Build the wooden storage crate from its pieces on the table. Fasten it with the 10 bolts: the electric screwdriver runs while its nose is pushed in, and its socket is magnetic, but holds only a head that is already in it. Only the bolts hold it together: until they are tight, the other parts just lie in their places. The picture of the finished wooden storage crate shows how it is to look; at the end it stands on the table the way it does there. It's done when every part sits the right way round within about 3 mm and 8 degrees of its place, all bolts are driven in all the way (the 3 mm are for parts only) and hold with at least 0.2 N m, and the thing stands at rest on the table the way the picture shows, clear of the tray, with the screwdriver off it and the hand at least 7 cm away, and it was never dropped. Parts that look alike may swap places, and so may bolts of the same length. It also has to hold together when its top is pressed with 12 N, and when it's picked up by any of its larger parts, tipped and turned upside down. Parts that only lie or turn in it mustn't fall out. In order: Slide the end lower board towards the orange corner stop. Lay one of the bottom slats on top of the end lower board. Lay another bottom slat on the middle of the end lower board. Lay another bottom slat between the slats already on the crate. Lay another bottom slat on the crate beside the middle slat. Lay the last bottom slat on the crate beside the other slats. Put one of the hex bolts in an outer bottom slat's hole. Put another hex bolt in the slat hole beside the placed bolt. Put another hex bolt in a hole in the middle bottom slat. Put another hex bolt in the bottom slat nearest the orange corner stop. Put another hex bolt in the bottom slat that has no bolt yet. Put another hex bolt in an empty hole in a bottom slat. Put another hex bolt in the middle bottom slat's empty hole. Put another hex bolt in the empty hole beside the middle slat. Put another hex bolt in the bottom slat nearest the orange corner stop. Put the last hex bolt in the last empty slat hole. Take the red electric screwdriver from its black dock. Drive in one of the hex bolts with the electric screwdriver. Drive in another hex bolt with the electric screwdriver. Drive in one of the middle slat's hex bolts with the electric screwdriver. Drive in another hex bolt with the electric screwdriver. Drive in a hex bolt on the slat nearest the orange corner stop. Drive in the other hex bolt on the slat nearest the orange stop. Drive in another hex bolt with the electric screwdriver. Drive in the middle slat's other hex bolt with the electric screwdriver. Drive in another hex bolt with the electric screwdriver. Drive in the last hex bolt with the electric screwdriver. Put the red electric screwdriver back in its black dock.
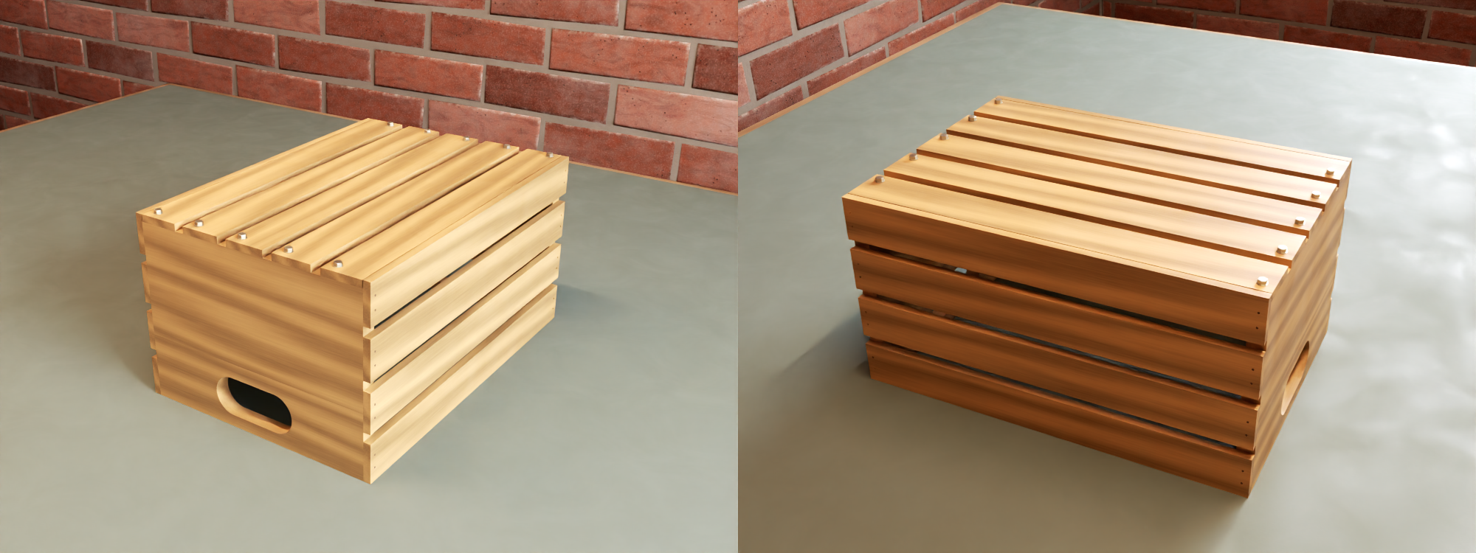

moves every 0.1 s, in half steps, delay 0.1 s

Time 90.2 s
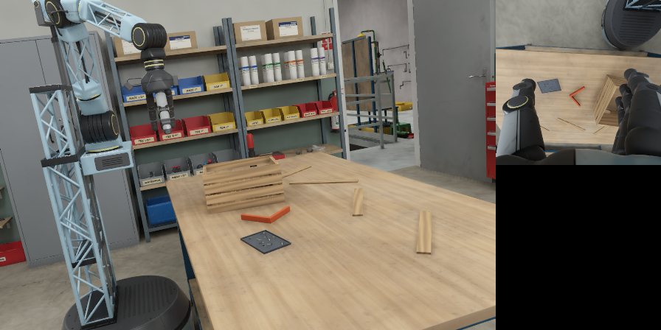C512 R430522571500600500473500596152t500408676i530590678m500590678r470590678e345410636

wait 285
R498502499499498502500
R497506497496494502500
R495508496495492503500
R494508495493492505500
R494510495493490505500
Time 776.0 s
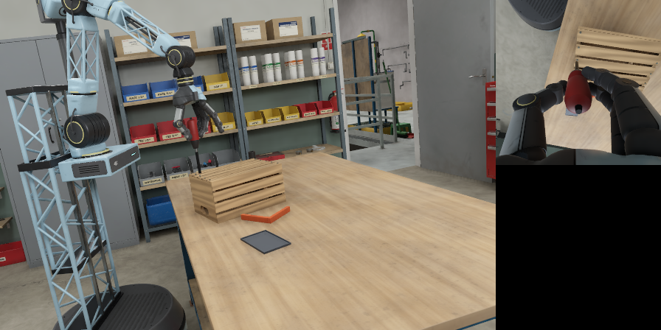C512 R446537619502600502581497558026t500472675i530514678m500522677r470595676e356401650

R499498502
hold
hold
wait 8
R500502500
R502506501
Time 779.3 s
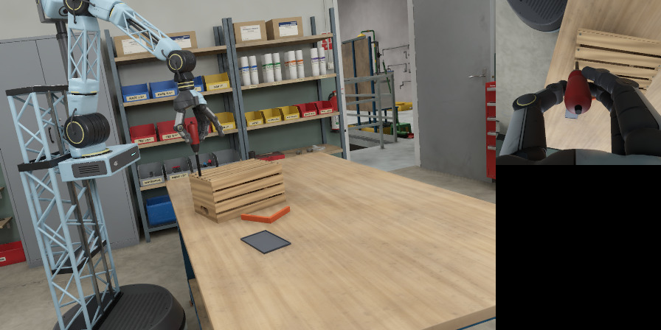C512 R446541619502600502581497558026t500472675i530514677m500522677r470595676e358402649

hold
hold
R500508500
hold
hold
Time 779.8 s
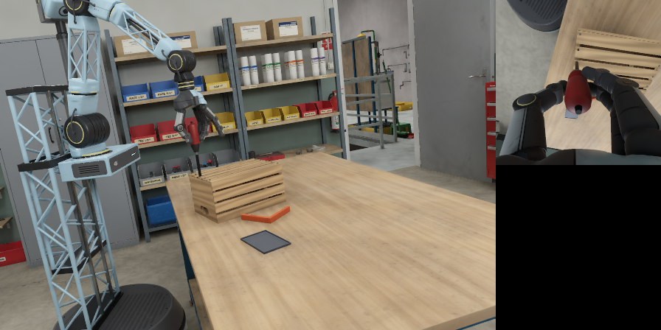C512 R446541619502600502581497558026t500472675i530514677m500522677r470595676e358402649

hold
hold
hold
hold
R497508500
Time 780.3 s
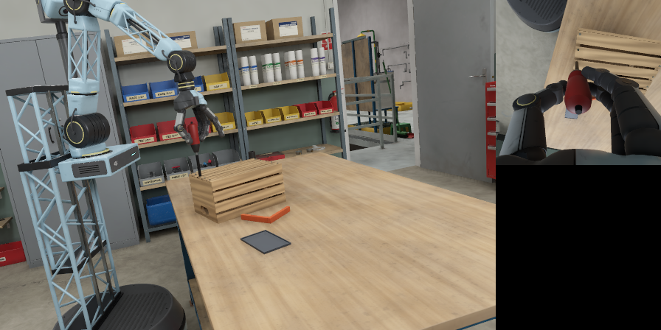C512 R446541619502600502581497558026t500472675i530514677m500522677r470595676e358402649

hold
R500506500m500483494
hold
hold
R500508500
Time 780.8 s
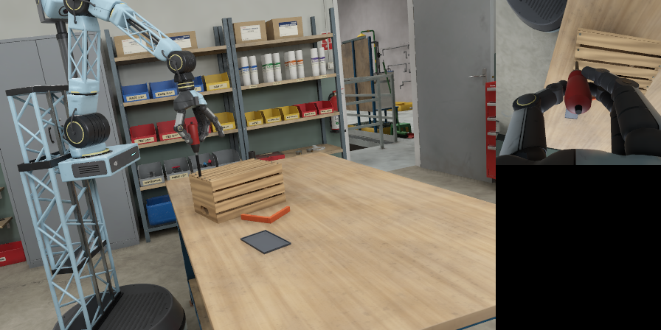C512 R446541619502600502581497558026t500472675i530514677m500522677r470595676e358402649

hold
hold
hold
hold
hold
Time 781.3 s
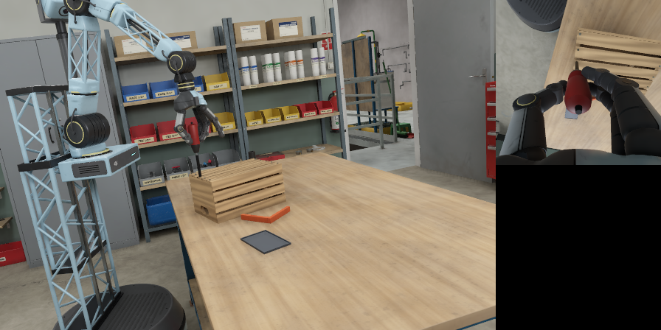C512 R446541619502600502581497558026t500472675i530514677m500522677r470595676e359402649

hold
hold
R497508500
hold
R500506500
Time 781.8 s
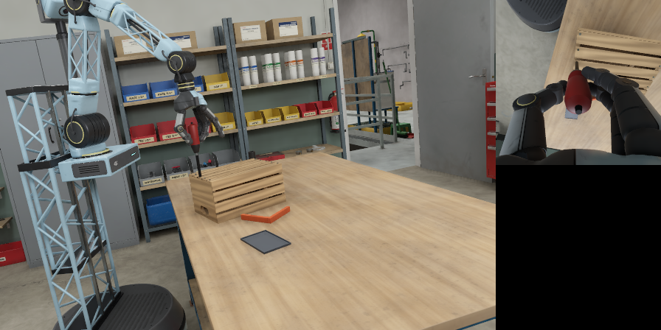C512 R446541619502600502581497558026t500472675i530514677m500522677r470595676e359402649

hold
R500508500
hold
hold
hold
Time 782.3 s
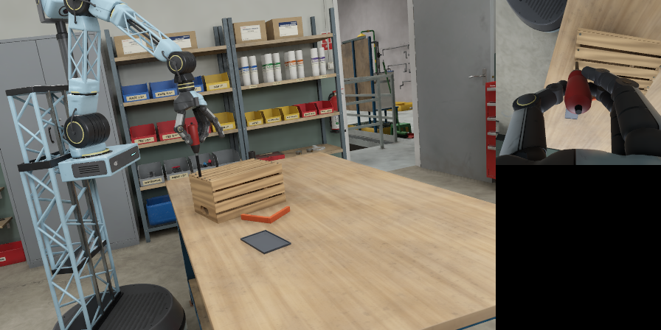C512 R446542619502600502581497558026t500472675i530514677m500522677r470595676e359402649

hold
hold
hold
R500508500
hold
